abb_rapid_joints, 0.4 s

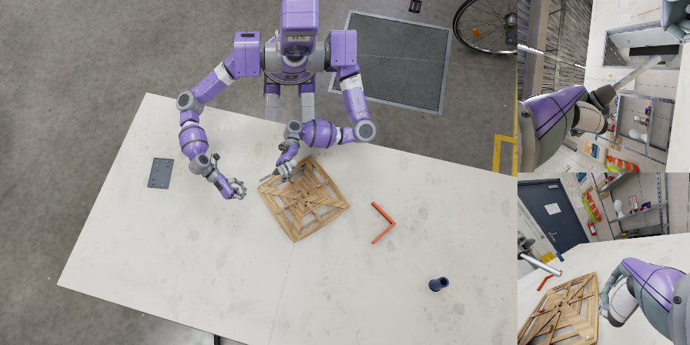R joints 65 56 -34 88 112 -49 8, 561 -201 114, -14 81 -57, 98 17 0, 0, tips 18 41 106, 19 53 107, 7 45 62, -10 43 56. L joints 92 21 -80 117 -34 -83 34, 585 -18 257, 90 34 -28, -44 62 -65, 0, tips 35 -63 103, 20 -37 69, 5 -35 68, -9 -33 63. Torso joints 353. Base. Camera 1170 -88 1689, -40 -4 -92, -1 100 -3
T_ROB_R: MoveAbsJ [65.1,55.9,-34.1,87.9,111.8,-49.5,7.9], vmax, fine, tool0;
T_ROB_R: g_MoveTo 0.0;
T_ROB_R: Set_thumb [17.9,41.0,105.6];
T_ROB_R: Set_index [19.0,53.4,107.4];
T_ROB_R: Set_middle [6.8,44.7,62.4];
T_ROB_R: Set_ring [-10.0,42.8,55.9];
T_ROB_L: MoveAbsJ [91.9,20.9,-79.9,117.1,-34.1,-83.4,34.0], vmax, fine, tool0;
T_ROB_L: g_MoveTo 0.0;
T_ROB_L: Set_thumb [35.4,-63.2,102.7];
T_ROB_L: Set_index [19.8,-36.6,68.8];
T_ROB_L: Set_middle [5.1,-35.4,68.3];
T_ROB_L: Set_ring [-9.4,-32.7,62.7];
Set_torso [353.5];
Set_base [0.0,0.0,0.0];

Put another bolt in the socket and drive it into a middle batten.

T_ROB_R: MoveAbsJ [65.0,55.9,-34.2,88.0,111.8,-49.4,7.9], vmax, fine, tool0;
T_ROB_R: Set_thumb [18.3,44.3,103.8];
T_ROB_R: Set_index [19.3,50.5,106.0];
T_ROB_R: Set_middle [6.8,44.8,62.3];
T_ROB_R: Set_ring [-9.9,42.0,56.5];
T_ROB_L: MoveAbsJ [88.7,13.4,-81.7,108.1,-37.4,-84.8,36.1], vmax, fine, tool0;
T_ROB_L: Set_thumb [34.0,-64.3,102.3];
T_ROB_L: Set_index [21.1,-46.5,56.8];
T_ROB_L: Set_middle [4.9,-44.5,59.5];
T_ROB_L: Set_ring [-10.3,-41.5,54.5];
Set_base [0.1,0.1,0.0];
